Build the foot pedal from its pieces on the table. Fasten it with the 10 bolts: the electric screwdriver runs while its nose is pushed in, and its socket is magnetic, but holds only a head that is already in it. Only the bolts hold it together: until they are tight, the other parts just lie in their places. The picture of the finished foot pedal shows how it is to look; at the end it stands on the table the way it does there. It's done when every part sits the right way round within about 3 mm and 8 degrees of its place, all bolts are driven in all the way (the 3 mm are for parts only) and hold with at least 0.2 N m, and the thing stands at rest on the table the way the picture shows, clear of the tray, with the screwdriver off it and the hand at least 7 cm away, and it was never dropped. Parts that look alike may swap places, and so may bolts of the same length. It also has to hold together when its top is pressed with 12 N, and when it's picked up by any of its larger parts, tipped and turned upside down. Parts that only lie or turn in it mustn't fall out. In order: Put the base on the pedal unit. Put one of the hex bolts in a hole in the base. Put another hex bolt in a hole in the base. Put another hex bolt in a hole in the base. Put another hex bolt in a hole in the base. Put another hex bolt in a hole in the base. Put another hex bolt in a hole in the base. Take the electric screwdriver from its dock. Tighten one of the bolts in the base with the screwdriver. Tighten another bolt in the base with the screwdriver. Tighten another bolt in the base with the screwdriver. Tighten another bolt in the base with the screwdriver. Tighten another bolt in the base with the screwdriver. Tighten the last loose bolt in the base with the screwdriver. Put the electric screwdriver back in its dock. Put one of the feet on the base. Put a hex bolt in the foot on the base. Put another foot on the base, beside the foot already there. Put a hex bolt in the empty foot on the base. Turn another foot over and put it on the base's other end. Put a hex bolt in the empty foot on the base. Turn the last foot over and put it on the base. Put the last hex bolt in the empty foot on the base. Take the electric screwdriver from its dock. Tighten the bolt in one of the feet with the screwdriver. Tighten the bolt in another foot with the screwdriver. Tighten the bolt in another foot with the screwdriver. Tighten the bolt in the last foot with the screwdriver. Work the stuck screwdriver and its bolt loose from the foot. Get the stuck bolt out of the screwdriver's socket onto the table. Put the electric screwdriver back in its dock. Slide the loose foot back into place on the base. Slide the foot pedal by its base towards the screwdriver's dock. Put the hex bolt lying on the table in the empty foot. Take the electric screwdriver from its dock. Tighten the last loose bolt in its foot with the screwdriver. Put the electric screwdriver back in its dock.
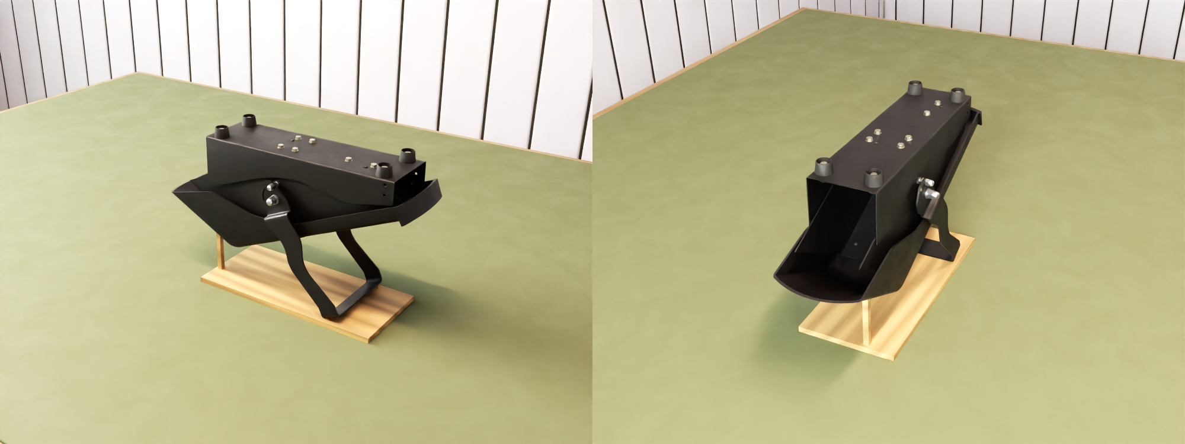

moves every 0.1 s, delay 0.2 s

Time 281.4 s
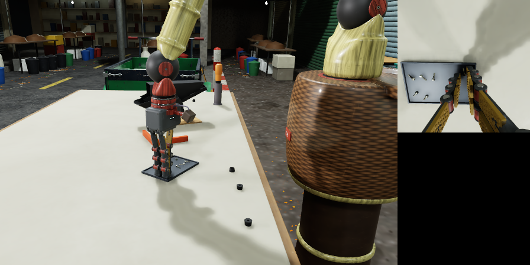C518 R478594458497600501448499414012e526432470

hold
hold
hold
hold
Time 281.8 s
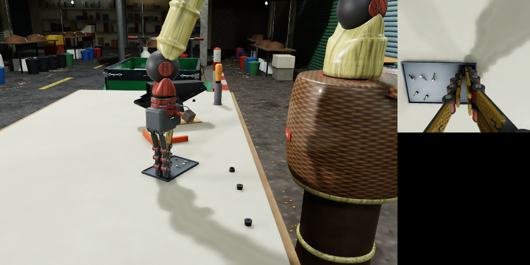C518 R478594458497600501448499414007e526432470

hold
R501498501
R501496501
R501493500
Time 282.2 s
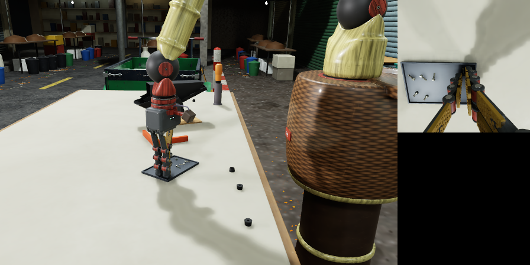C518 R478594458497600501448499414006e526432470

R501489500
R502487500
R501487501
R501488501
